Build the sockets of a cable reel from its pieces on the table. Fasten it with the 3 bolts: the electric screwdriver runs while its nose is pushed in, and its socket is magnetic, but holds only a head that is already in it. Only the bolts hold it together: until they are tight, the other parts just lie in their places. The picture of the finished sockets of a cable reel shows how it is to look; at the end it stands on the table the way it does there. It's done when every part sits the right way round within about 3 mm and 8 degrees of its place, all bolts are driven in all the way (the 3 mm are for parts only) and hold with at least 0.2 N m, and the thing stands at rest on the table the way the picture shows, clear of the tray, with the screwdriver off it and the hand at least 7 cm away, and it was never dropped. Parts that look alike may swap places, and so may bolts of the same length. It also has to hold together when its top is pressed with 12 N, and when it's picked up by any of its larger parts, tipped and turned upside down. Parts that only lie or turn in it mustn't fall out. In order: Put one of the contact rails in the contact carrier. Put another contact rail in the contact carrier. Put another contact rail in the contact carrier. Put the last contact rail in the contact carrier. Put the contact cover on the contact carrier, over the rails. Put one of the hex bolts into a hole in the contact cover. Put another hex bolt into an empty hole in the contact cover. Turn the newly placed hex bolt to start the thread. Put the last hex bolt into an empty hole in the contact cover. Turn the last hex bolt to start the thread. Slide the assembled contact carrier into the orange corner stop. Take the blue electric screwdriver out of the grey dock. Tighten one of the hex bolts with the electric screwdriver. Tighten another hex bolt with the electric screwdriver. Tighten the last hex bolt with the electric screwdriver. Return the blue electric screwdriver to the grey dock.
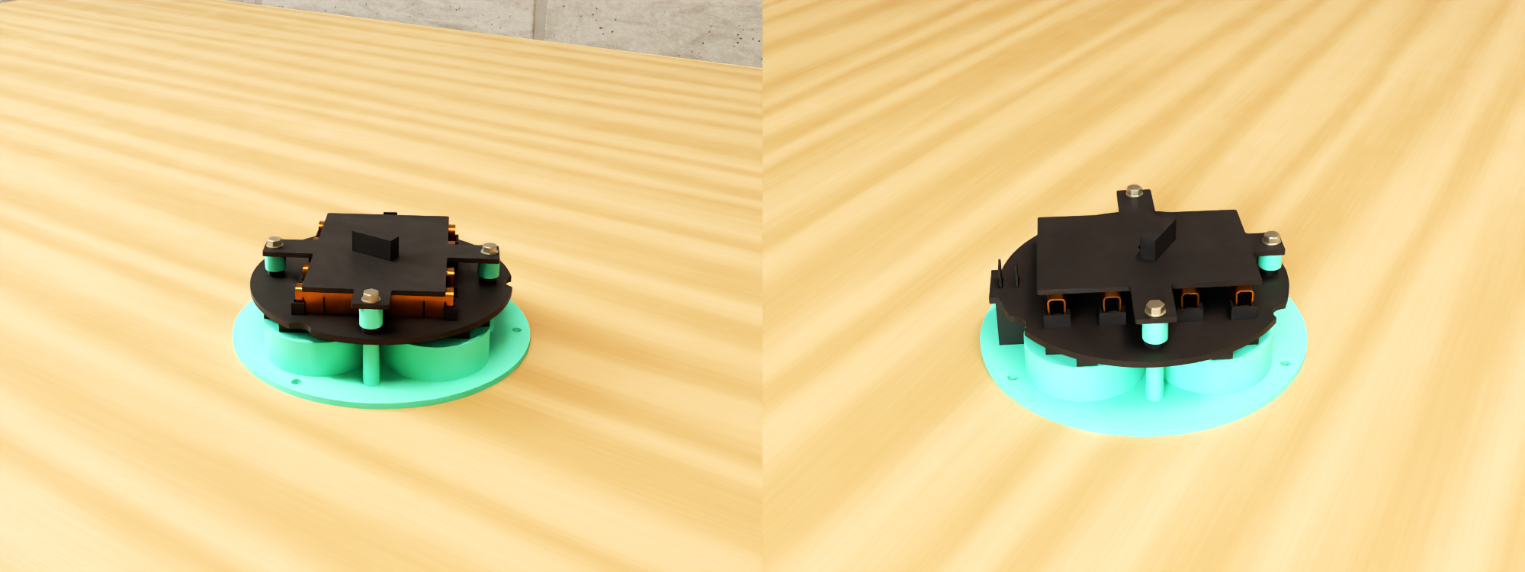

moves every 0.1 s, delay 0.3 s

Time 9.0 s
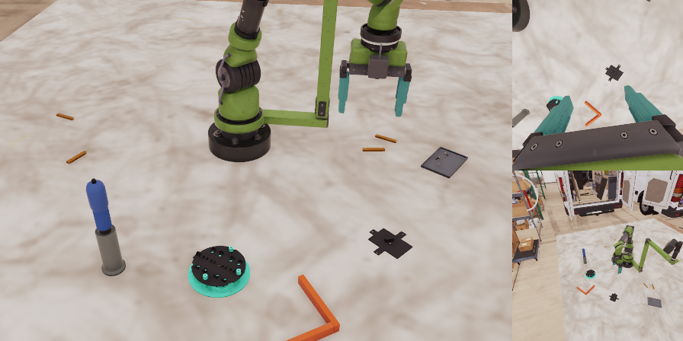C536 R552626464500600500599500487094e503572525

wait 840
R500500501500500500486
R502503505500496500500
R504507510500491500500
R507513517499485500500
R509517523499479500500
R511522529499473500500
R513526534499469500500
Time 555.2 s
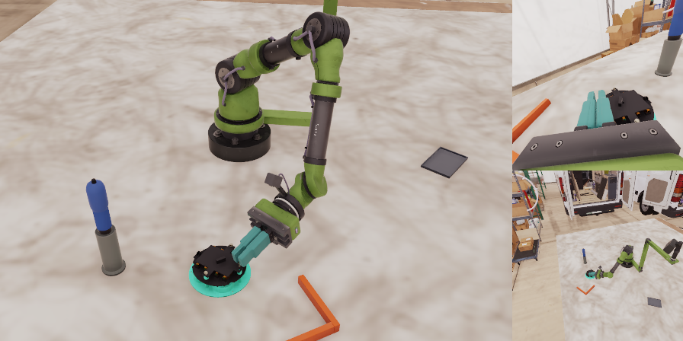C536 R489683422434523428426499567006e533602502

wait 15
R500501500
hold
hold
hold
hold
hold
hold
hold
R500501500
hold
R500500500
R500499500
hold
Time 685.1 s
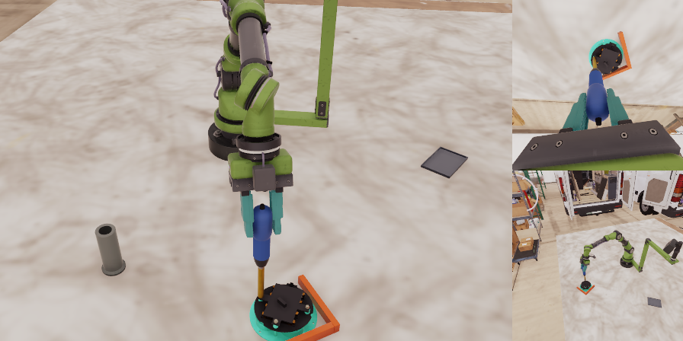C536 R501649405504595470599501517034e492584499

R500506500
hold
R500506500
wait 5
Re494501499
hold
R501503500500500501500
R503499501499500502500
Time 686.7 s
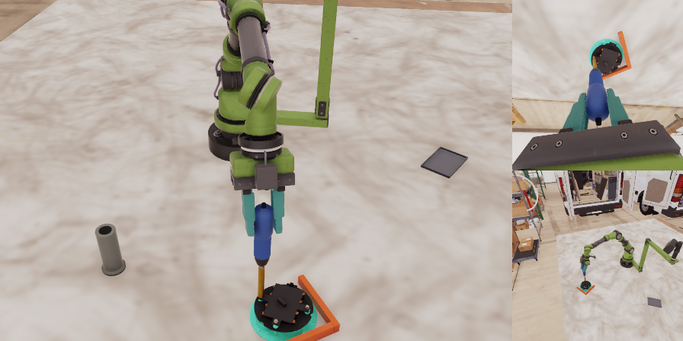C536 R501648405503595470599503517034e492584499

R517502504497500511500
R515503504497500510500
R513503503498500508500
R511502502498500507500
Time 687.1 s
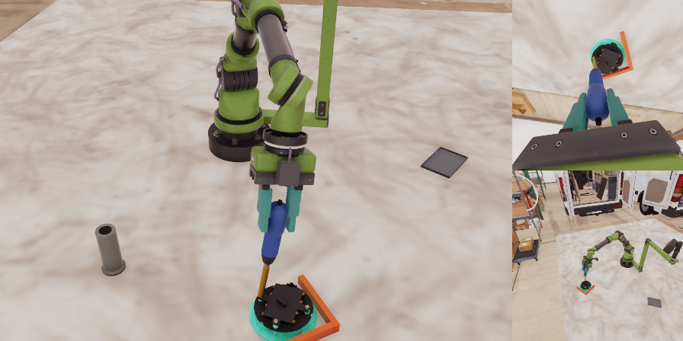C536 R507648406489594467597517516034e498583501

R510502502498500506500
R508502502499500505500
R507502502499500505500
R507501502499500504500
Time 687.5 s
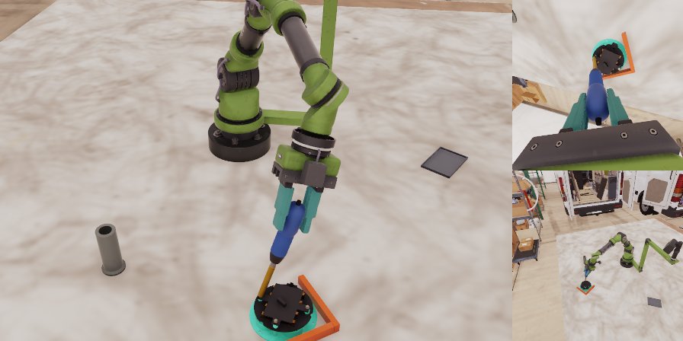C536 R513650408476590463594531515034e505584502

R506500502499500504500
R505499501499499503500
R504497500499499502500
R503495500499500501500
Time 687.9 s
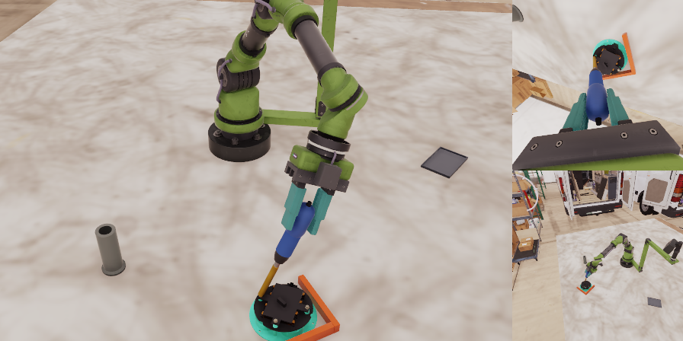C536 R515651408470588462591538515034e509585503

R500493495500500498500
R494491489502500493500
R492489484502500490500
R491489483502500490500
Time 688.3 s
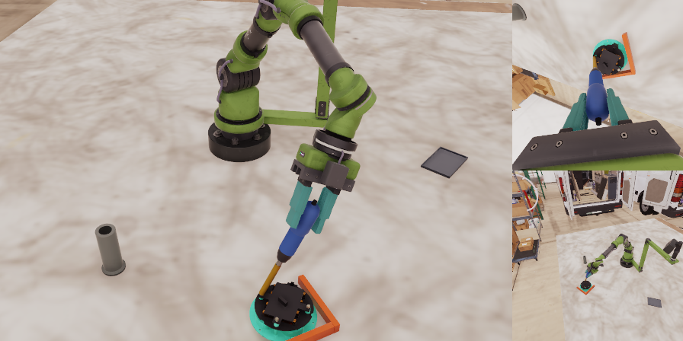C536 R517650409467586461590541515034e510585503

R490491480502500489500
R487493477503500486500
R487495477504500486500
R487498479503500487500
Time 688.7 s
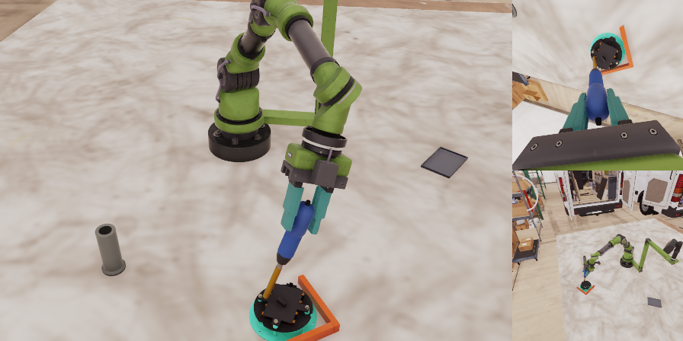C536 R515646403478591464594529516034e506588498

R490501483502500490500
R492502485502500492500
R495501490501500495500
R497500496500500497500
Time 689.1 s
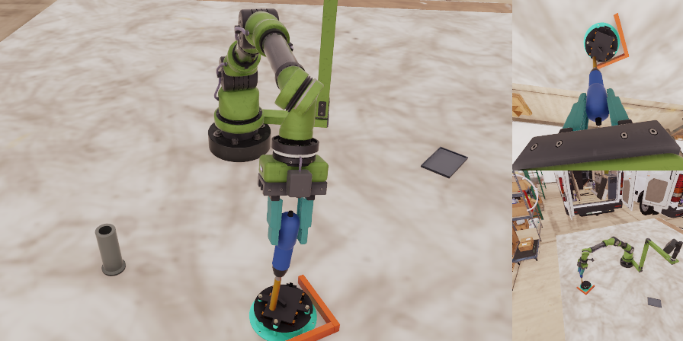C536 R510644395494595469598512517034e498596488

hold
hold
hold
hold
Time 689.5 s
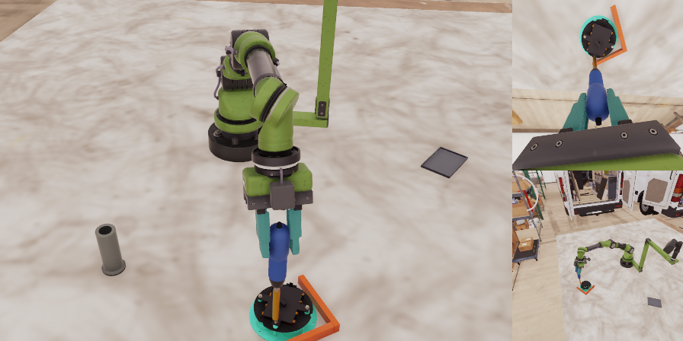C536 R507645390505596471599500517034e495602483

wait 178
R500500500
hold
R500501499
R500502499
R500503500
R500503501
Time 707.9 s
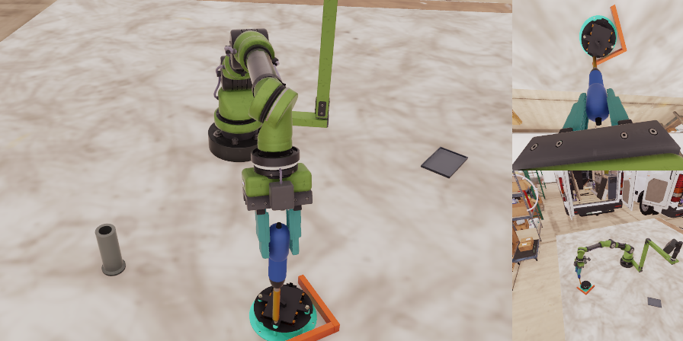C536 R507645390505596471599500517034e495602483

R500503500
R500505500
R500505500
R500507500
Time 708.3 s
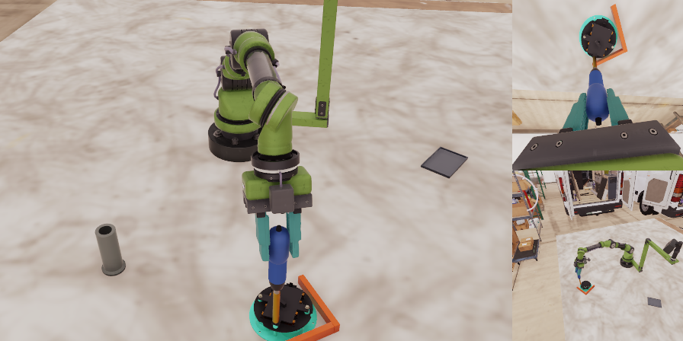C536 R507647389505596471599500517034e495602483

hold
hold
hold
hold
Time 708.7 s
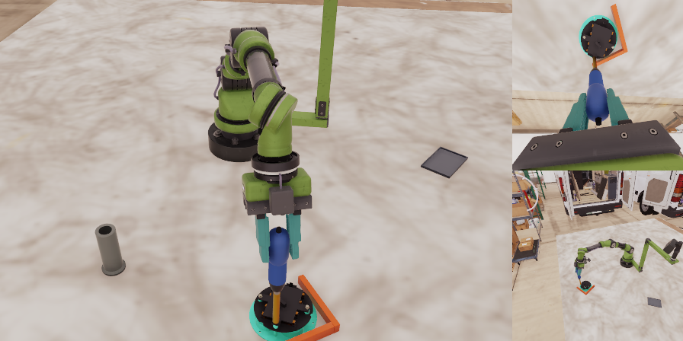C536 R507647390505596471599500517034e494601483

hold
hold
hold
hold
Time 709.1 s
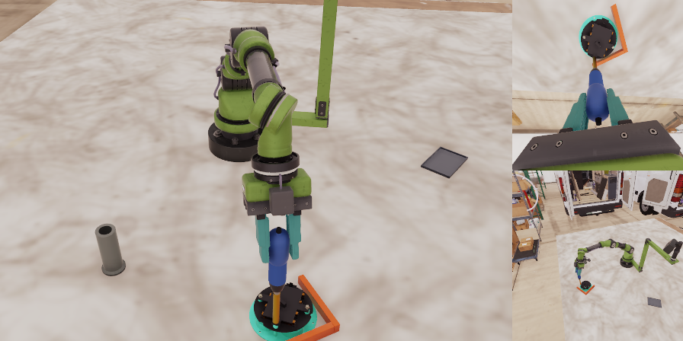C536 R507648390505596471599500517034e495601483

R500505500
R500506500
R500506499
R500506499
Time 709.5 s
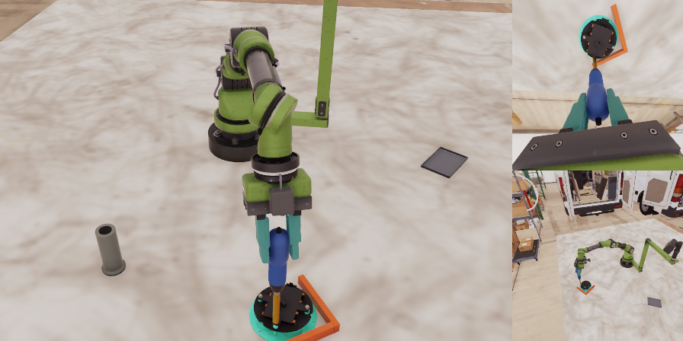C536 R507648390505596471599500517034e495601483

hold
hold
hold
R500506500
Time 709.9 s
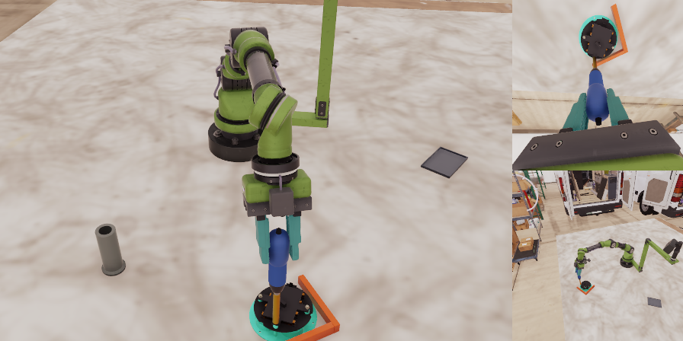C536 R507648390505596471599500517034e495602483

hold
hold
hold
hold
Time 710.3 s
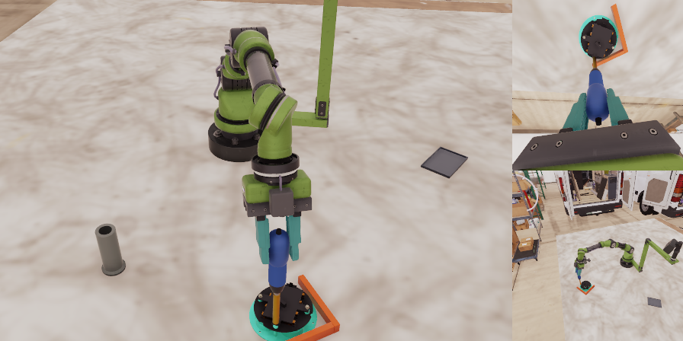C536 R507648390505596471599500517034e494601483

hold
hold
hold
hold
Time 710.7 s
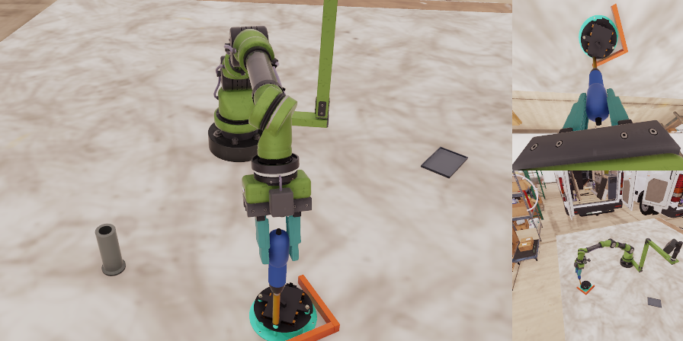C536 R507648390505595471599500517034e494601483

hold
hold
hold
R500506499
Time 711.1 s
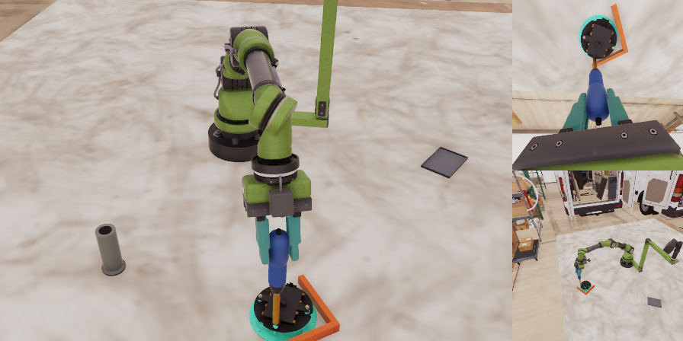C536 R507648390505595471599500517034e494601483

hold
hold
R500505500
hold
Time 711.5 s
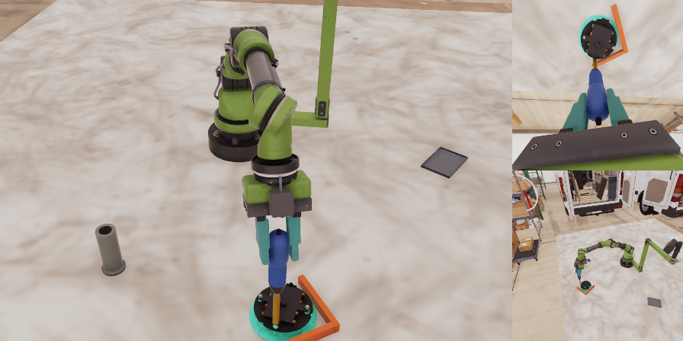C536 R507649390505595471599500517034e494601483

hold
hold
hold
hold
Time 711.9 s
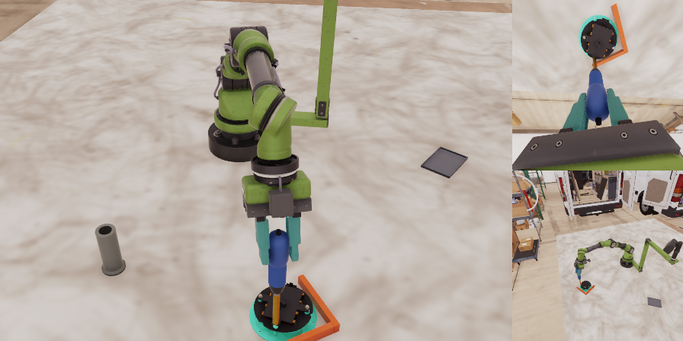C536 R507649390505595471599500517034e494601483

hold
R500506499
hold
hold
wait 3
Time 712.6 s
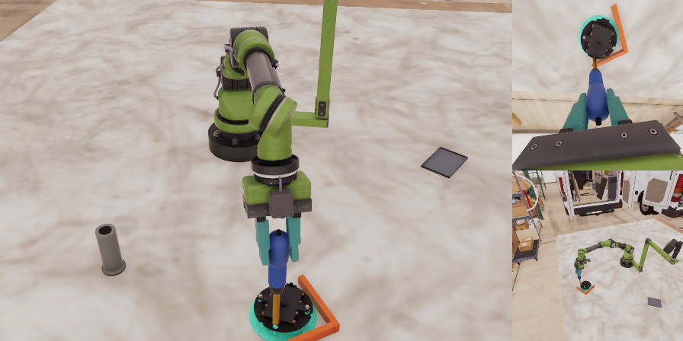C536 R507649390505596471599500517034e494601483

hold
hold
hold
R500506500
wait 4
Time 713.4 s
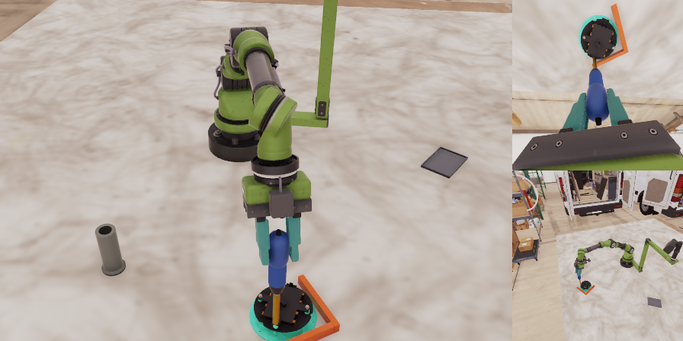C536 R507649390505596471599500517034e494601483

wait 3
R501503500500500501500
R503499501500500502500
R506498503498500504500
R509500506497500507500
R513501508495500509500
R515501508495500510500
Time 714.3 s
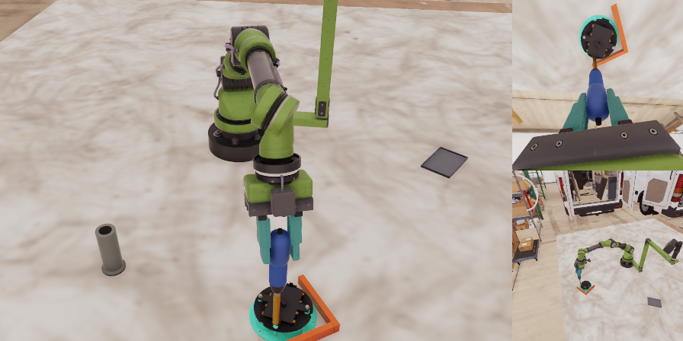C536 R507648390503595470599502517034e495601483

R515502508495500510500
R514503508495500510500
R512503507496500508500
R510502505497500507500
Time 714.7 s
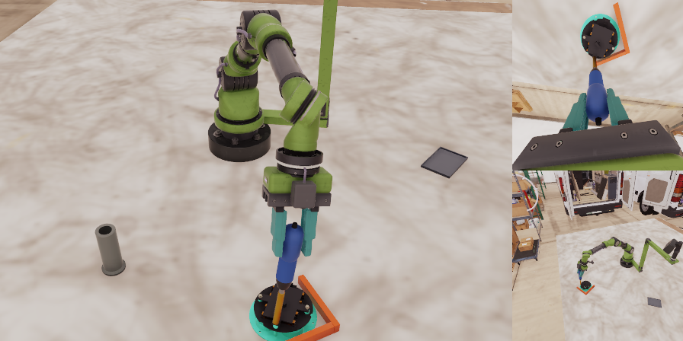C536 R512648393492593464598515516034e501595489

R509502505497500506500
R508501505497500505500
R506501504498500504500
R505501503498500504500
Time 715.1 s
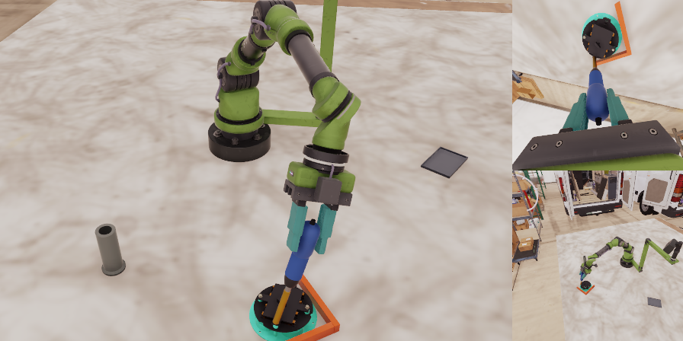C536 R517649395481589458595527515034e508592494

R505500503498500504500
R505499503498499503500
R504497502499500502500
R503495501
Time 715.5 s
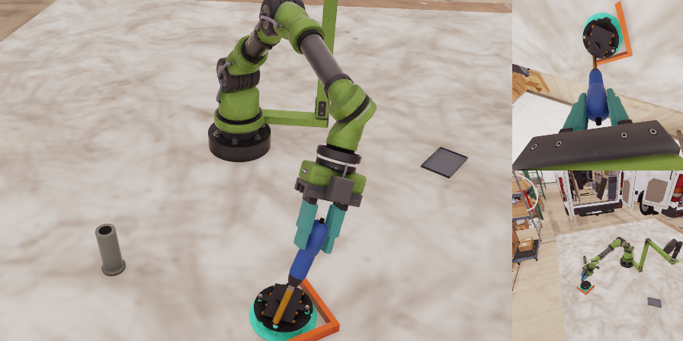C536 R520650397474585454592536513034e511591496

R501493500501500498500
R500490500503500494500
R500489499505500492500
R500490500505500491500
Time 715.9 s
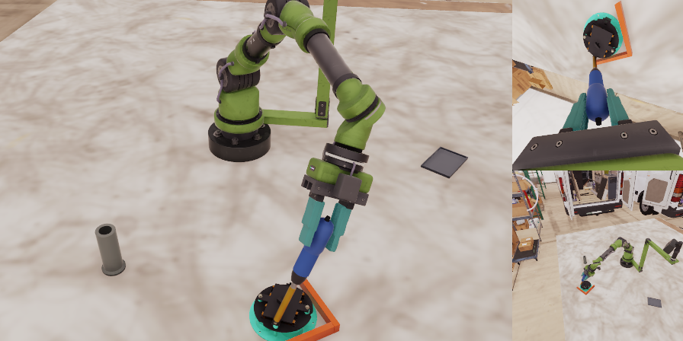C536 R522650398471583453591539513034e513591497

R499492500506500489500
R499492499506500488500
R499496499507500488500
R499499499506500489500
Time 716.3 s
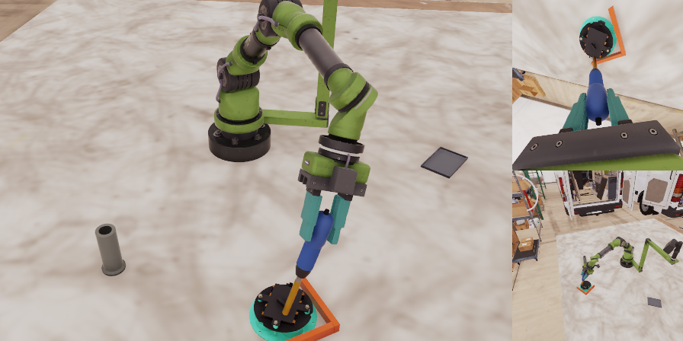C536 R522646398480589458595528515034e509591495

R499501499505500491500
R499501499504500492500
R499502500503500495500
hold
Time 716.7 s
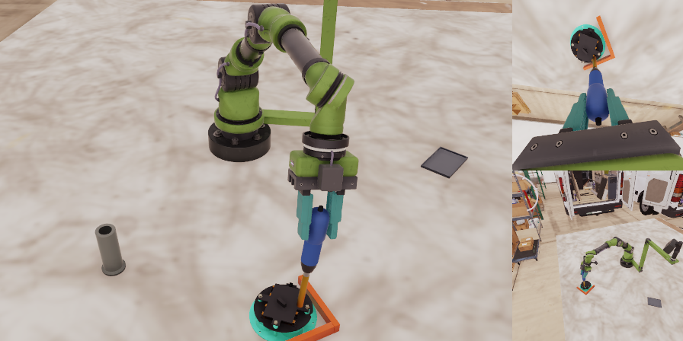C536 R522644397496594467598509516034e504594491

R500499500
hold
hold
hold
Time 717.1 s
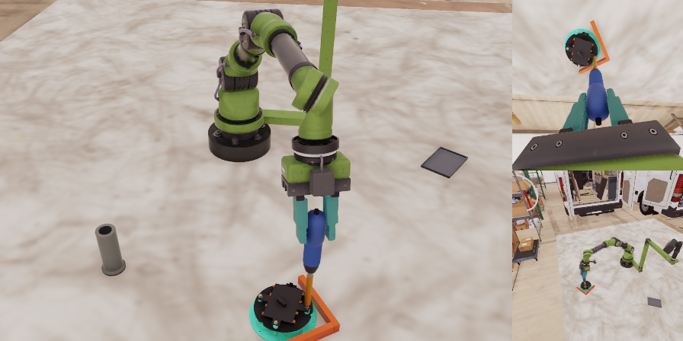C536 R521645397504596471599501517034e501595489

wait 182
R501500500
R501501499
R501502499
R500503500
R500504500
R500504500
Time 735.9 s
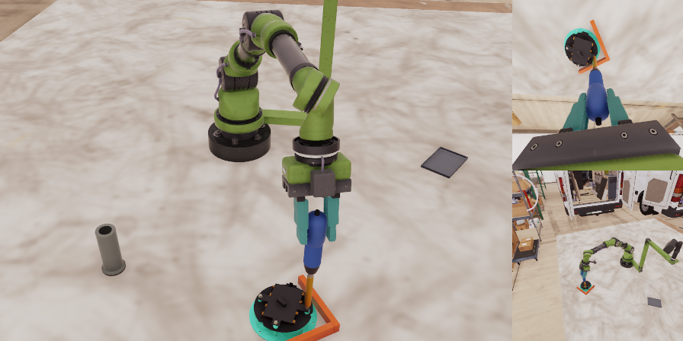C536 R521645397504596471599501517034e501595489

R500505500
R500507501
R500508500
R500508500
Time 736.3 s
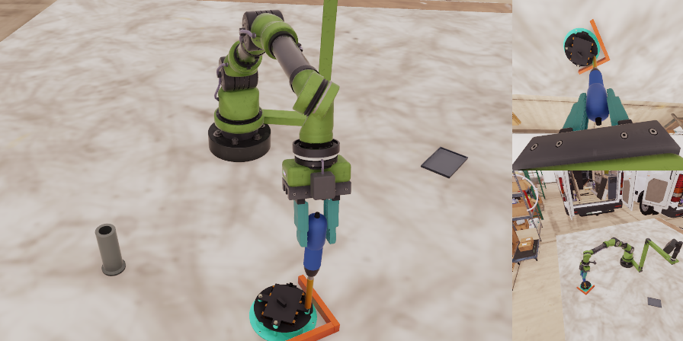C536 R522647397504596471599501517034e501595489

hold
hold
hold
hold
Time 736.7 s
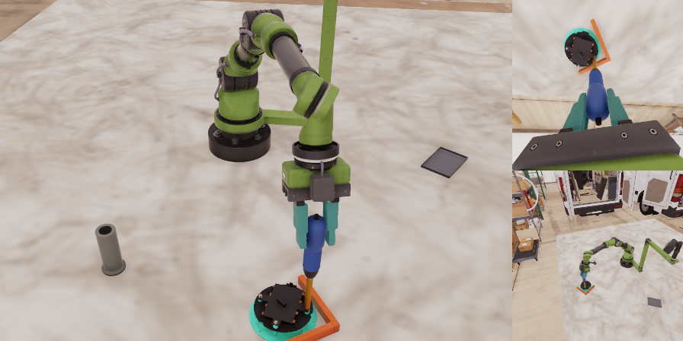C536 R521647397503596471599502517034e501595489

R500506500500500500500
hold
R501506500
hold
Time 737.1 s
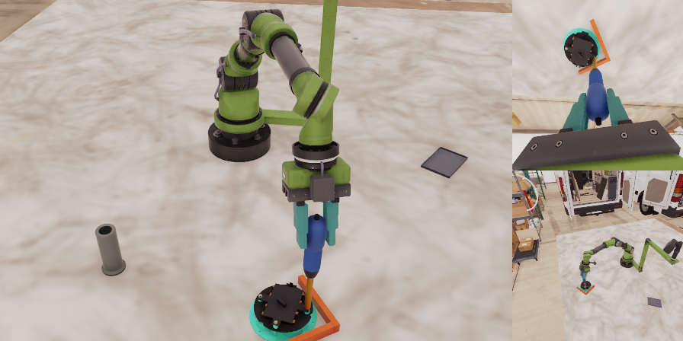C536 R521647397503596471599501517034e501595489

hold
hold
hold
hold
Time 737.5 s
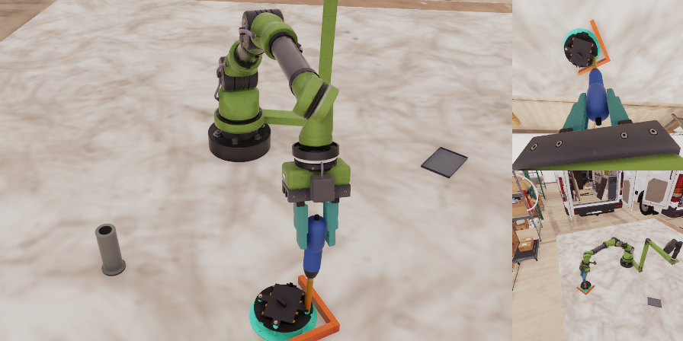C536 R521648397504596471599501517034e501595489

hold
hold
hold
hold
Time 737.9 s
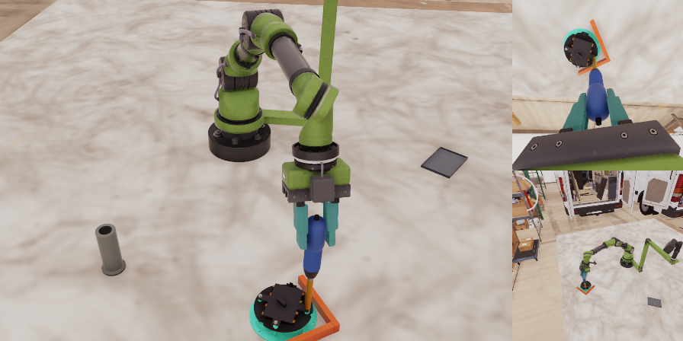C536 R521648397504596471599501517034e501595489

hold
R500503500
R500504500
R500506500
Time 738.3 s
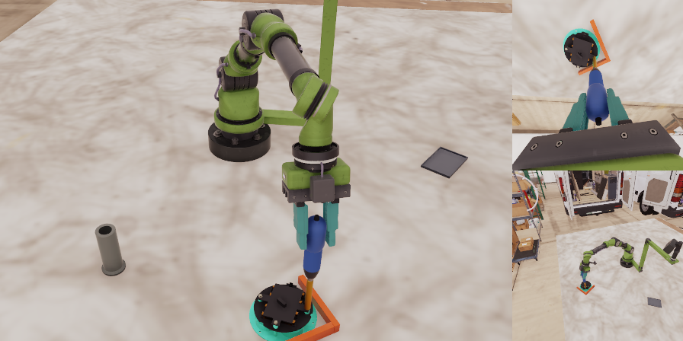C536 R521648397504596471599501517034e501595489

hold
hold
hold
R500506500
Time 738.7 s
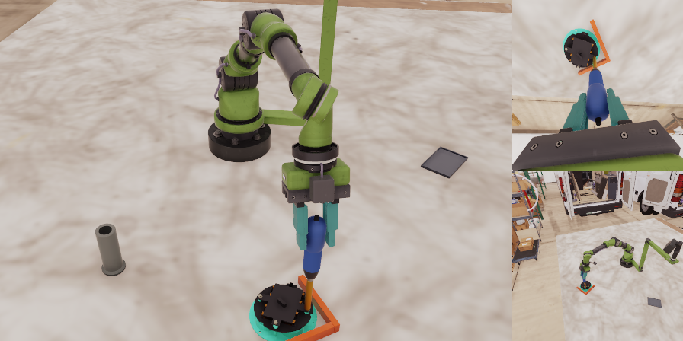C536 R521648397504596471599501517034e501595489

hold
hold
hold
hold
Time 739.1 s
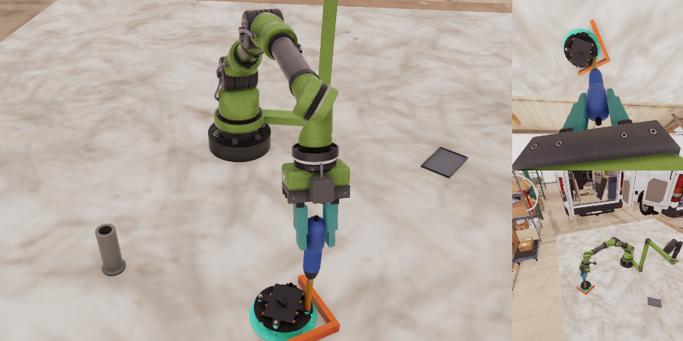C536 R521648397504596471599501517034e501595489

hold
hold
hold
hold
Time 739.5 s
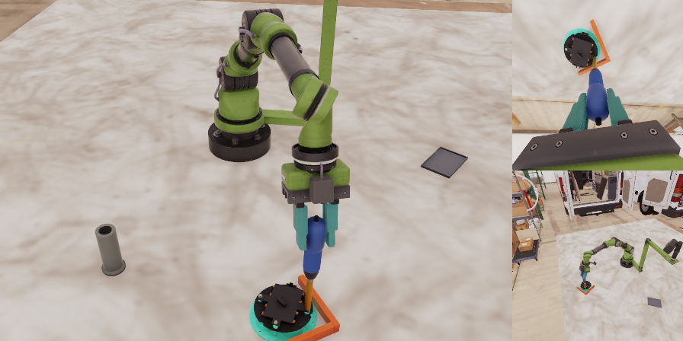C536 R521648397504596471599501517034e501595489

hold
R501506500
hold
hold
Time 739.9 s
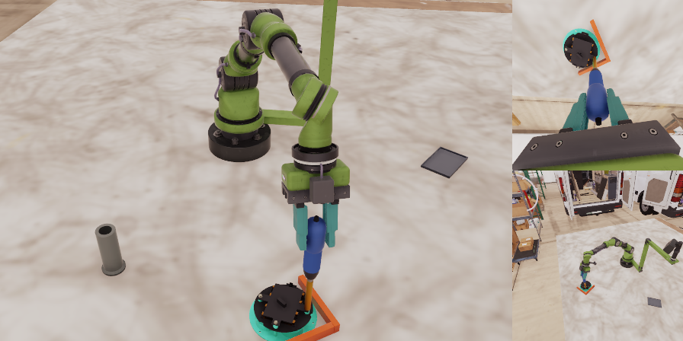C536 R521648397504596471599501517034e501595489

hold
hold
hold
hold
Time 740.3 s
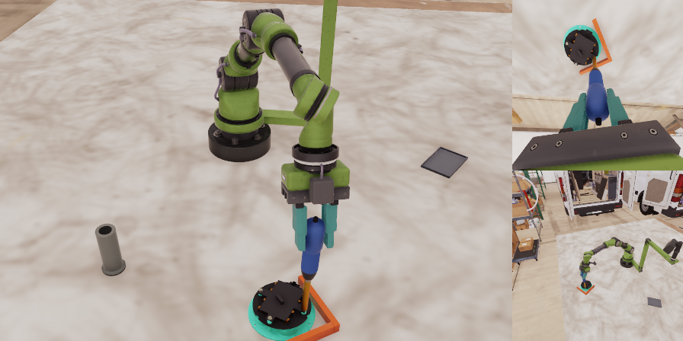C536 R521649397502596470598503517034e501595489

hold
hold
hold
R503506501
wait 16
R502503501501500497500
R500499501500500496500
R497498503500500494500
R492499504499500491500
R488500506498499489500
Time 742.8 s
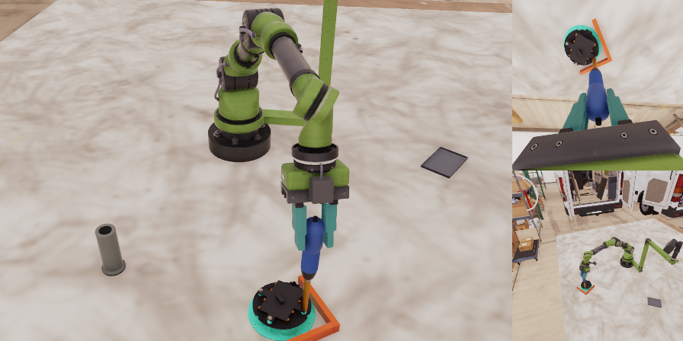C536 R521648397502595470599503517034e501595489

R486500507497499488500
R486501508497500488500
R487502507497500488500
R489502506498500490500
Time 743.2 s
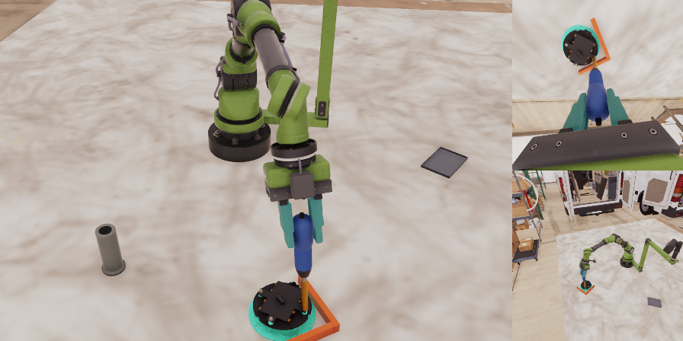C536 R516648398514593467598492518034e495590493

R491502505499500491500
R492502504500500492500
R492502504500499493500
R493502504500499494500
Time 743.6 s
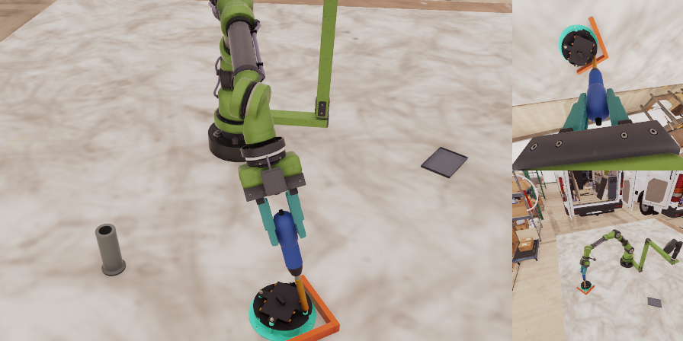C536 R510649401527588461596479518034e487584499

R494502504500500494500
R495501503500500495500
R496500503500499496500
R496498502501499497500
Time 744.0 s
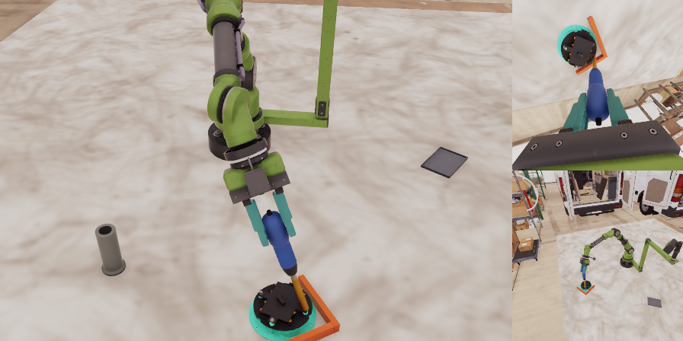C536 R507650402535584459594471519034e482583501

R498495502
R499492503503501500500
R499490504504503504500
R501489505506504506500
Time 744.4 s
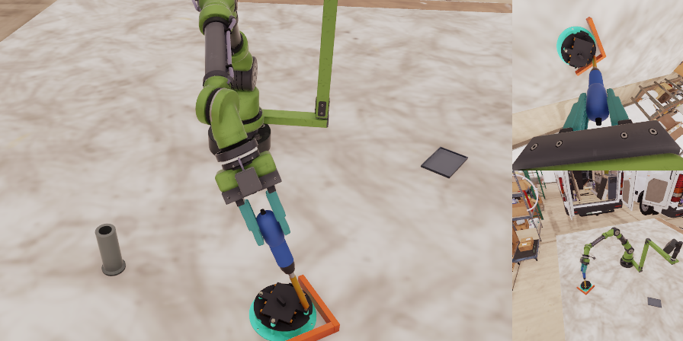C536 R505650403539582459592466519034e479582502

R501490506507504506500
R501491507508504506500
R501490507508503506500
R501489507509503507500
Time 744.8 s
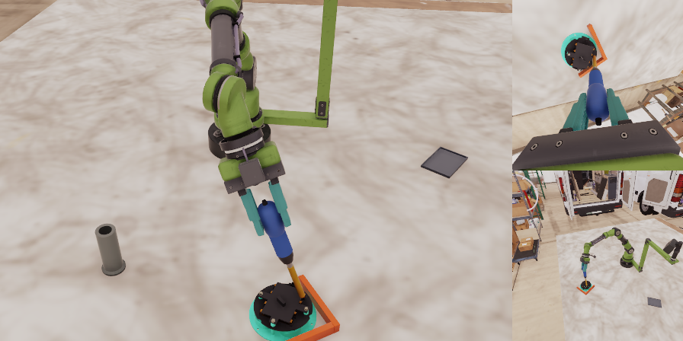C536 R506646405532587463595470513034e482582502

R501488508510504508500
R502487509511504509500
R501487510512504509500
R501486511511504509500
